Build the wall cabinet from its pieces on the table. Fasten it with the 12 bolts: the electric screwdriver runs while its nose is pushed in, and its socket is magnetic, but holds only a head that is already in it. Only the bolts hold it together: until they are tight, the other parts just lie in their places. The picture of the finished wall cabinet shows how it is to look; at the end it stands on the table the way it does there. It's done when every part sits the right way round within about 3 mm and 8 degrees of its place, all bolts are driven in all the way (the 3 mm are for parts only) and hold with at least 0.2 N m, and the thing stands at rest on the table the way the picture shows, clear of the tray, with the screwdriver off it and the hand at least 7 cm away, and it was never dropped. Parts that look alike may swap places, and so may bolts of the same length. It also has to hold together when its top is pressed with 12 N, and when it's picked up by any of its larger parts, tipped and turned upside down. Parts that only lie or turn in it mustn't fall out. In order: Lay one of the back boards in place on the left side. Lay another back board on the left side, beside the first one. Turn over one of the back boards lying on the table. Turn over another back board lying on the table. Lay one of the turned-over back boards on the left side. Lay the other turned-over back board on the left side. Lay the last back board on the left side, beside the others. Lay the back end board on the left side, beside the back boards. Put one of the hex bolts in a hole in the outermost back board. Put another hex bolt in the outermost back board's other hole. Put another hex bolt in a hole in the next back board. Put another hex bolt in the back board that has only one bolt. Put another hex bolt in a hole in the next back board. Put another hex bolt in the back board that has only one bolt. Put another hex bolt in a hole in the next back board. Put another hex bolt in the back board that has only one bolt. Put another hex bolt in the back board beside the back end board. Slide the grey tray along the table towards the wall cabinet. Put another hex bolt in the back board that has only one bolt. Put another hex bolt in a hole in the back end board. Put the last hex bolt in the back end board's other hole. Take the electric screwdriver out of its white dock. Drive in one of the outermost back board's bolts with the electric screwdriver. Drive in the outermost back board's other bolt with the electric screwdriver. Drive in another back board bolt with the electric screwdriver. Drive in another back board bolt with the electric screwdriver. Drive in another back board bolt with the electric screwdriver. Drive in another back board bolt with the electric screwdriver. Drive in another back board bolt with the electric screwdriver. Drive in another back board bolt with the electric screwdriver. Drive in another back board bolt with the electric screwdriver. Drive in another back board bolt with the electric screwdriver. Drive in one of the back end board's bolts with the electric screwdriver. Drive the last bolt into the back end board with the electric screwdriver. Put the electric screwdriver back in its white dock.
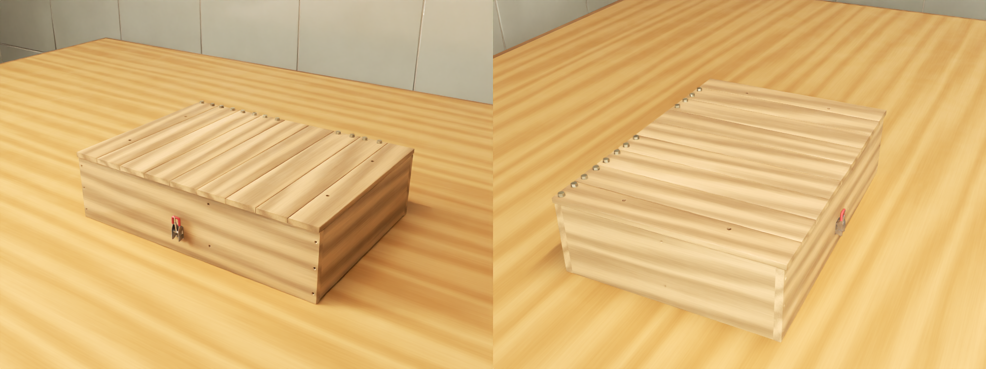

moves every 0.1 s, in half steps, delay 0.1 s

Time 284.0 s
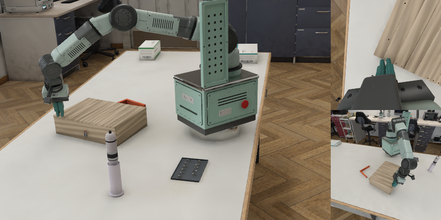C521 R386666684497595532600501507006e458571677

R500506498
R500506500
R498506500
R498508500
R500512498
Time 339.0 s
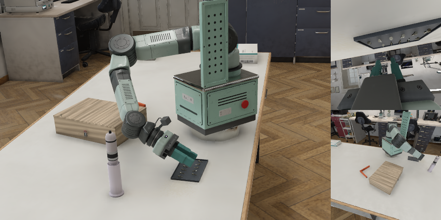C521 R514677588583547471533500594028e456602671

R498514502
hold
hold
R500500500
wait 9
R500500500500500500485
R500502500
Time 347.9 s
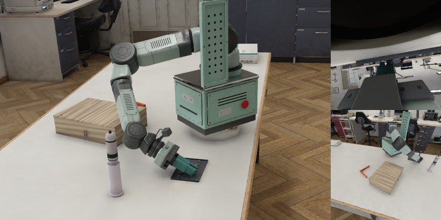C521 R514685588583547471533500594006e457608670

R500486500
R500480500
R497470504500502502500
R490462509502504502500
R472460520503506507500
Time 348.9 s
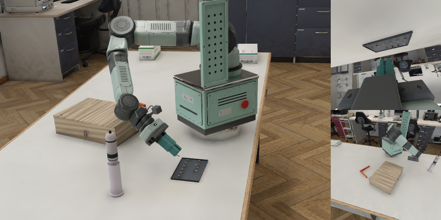C521 R499672600570562464546500589006e456587683

R412484567515522523500
R414486567516522523500
R416486567516524523500e529424535
R419486564519522521500
R414488565519522521500
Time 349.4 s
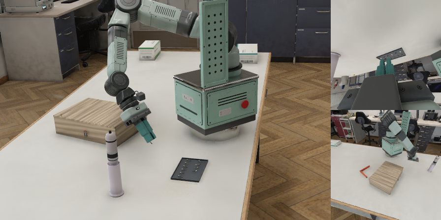C521 R479668616549578461562500578006e462564695

R412492565521522522500
R417494559519522519500e522454500
R420492554519522517500
R420490554522522516500
R413488559523522518500
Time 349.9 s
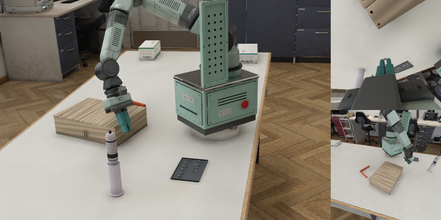C521 R457666633526591468577500564006e469550697

R411490560524522516500
R409490560524522516500
R409490562526522514500e503488470
R411488562526522514500
R417490563526522512500
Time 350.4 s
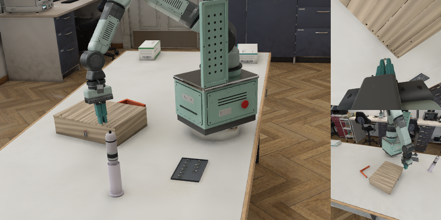C521 R431663650507599488589499545006e471543689

R414492565527524510500
R412492567527524510500
R412492567527522508500
R412490565529522509500
R417490559529522507500e474548473
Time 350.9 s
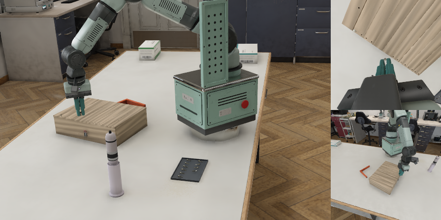C521 R410660666498600509596499526006e468547681

R424494552525520506500
R437500548520516503500
R456506535516512503500
R472510522510508502500
R486510510
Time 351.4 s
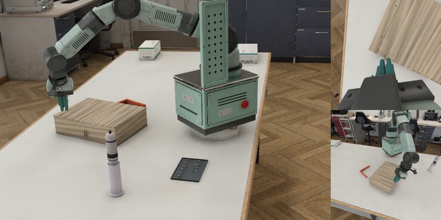C521 R391659680497595531600500509006e462560676

R495508505502500500500
R500506502
hold
hold
hold
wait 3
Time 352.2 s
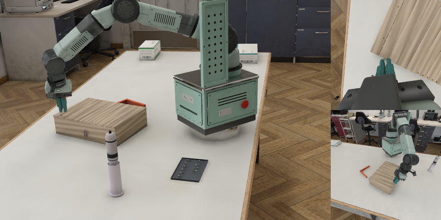C521 R390661681497595532600500509006e461563675

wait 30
R500504500
R502510500
R502518498500502500500
R500522498
R498520498
R498518500
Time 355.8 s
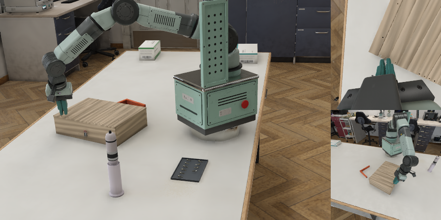C521 R390663681498595532600500508006e460565674

R500512500
R500504500
hold
hold
hold
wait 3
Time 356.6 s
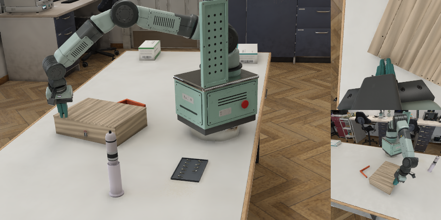C521 R390666681497595532600500508006e460567674

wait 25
R500502498
hold
R502502498
hold
R500500500
hold
hold
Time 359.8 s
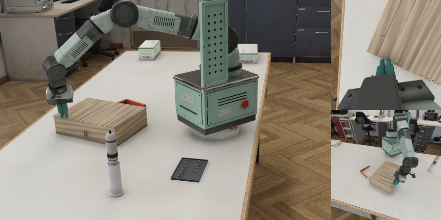C521 R390667681497595532600500508006e460567674

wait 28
R500502500
R500504500
R500504500
R500504500
R500504498
R498506498
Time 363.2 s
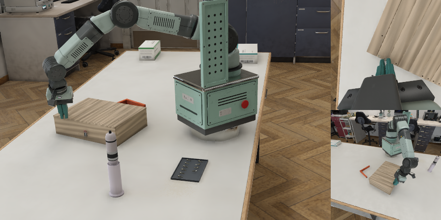C521 R390667681497595532600500508006e459568674

hold
R500502500
hold
hold
hold
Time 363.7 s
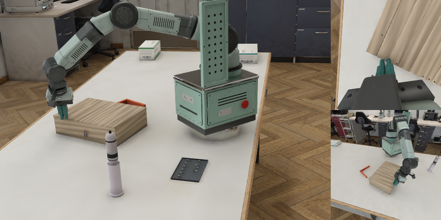C521 R390668681497595532600500508006e459568674

hold
hold
hold
hold
hold
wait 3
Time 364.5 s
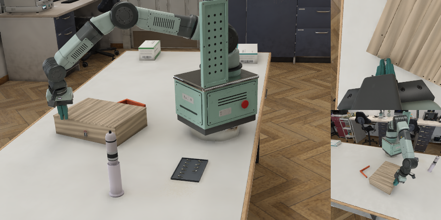C521 R390668681497595532600500508006e459568674

hold
hold
hold
hold
hold
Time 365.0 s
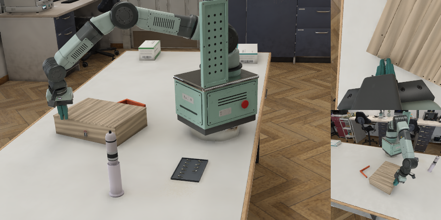C521 R390668681497595532600500508006e459568674

hold
hold
hold
hold
hold
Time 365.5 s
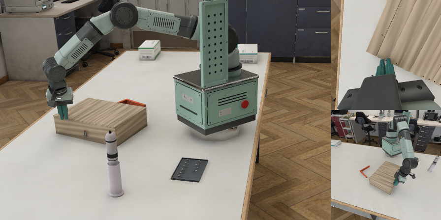C521 R390668681497595532600500508006e459568674

hold
hold
hold
hold
hold
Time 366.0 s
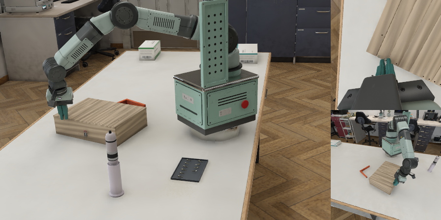C521 R390668681497595532600500508006e459568674

hold
hold
hold
hold
hold
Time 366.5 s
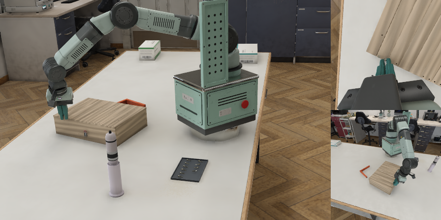C521 R390668681497595532600500508006e459568674

hold
hold
hold
hold
hold
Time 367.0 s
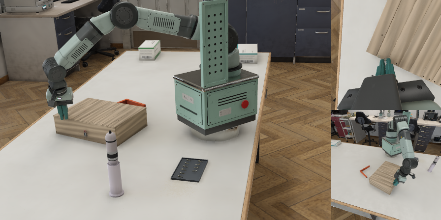C521 R390668681497595532600500508006e459568674

hold
hold
hold
hold
hold
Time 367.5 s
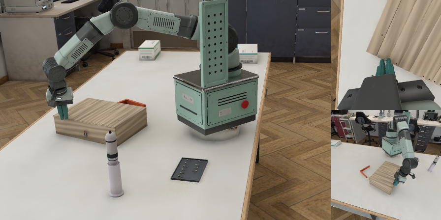C521 R390668681497595532600500508006e459568674

R500500500500500500514
R500500500500500500504
hold
hold
hold
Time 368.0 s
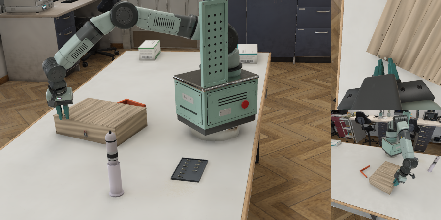C521 R390668681497595532600500508010e459568674

R500498500
R500494500
R500488500
R502482498
R507474495498498500500
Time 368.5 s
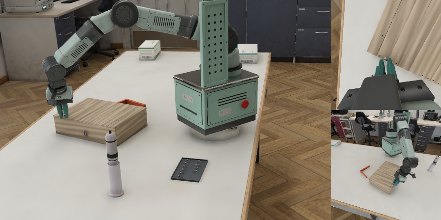C521 R390667681497595532600500508010e459567674

R516468486494496499518
R535472471488490498500
R554480454482484499500
R572492443476480498500
R579500436472478495500
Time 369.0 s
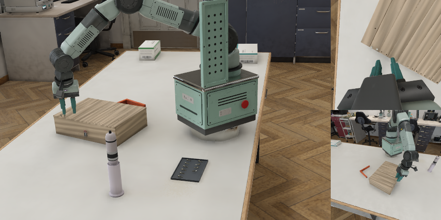C521 R399660673495597522599501517028e464556676

R580504430470476495500
R581508428471474493500e520470540
R583512428471474491500
R584514431469474489500
R582512432471476489500
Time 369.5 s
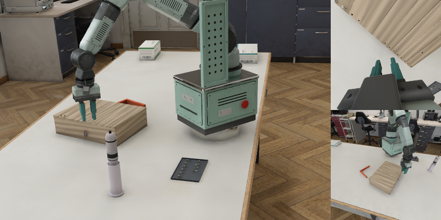C521 R421662654499600495592503539028e470544684

R582512430471476489500
R580512430472474487500
R583512428472474485500
R582512430472476483500e484540538
R589514429473474481500
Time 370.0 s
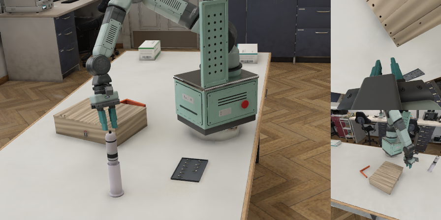C521 R441665638512596474583505556028e470547692

R588512435475474482500
R585512437475474482500
R579512436477476480500e473570514
R582512430477474478500
R591512428477474478500
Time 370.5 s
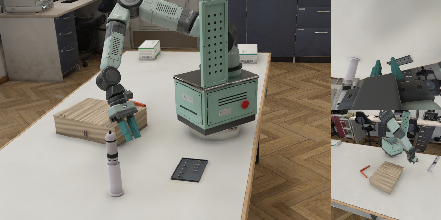C521 R463668620535584459568507573028e464561698

R593512426478472476500
R585510427480474476500
R576512429482474475500e478594462
R576512431482474475500
R571514437484478477500
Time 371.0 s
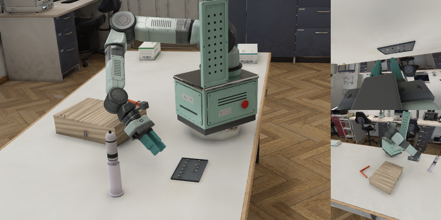C521 R488672599565563457549509587028e457583690

R562520443487480480500
R548524453491484482500
R534526467494490489500
R523528482495494493500
R509522493
